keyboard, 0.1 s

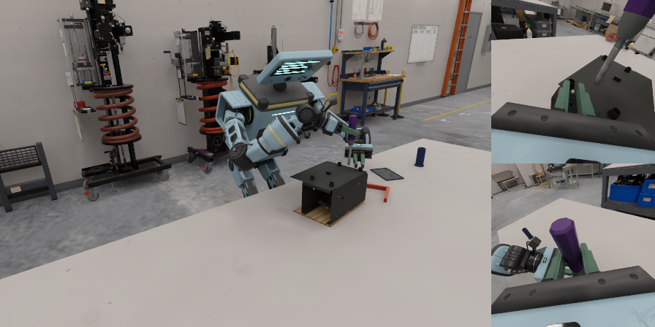R 414 311 1153, 93 38 -3, -3 0 -100, 28. L 452 453 1164, -25 31 -92, -97 0 26, 14. Base. Camera 624, -1 35 94, 100 4 0

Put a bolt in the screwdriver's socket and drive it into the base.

R> x28 L> a1
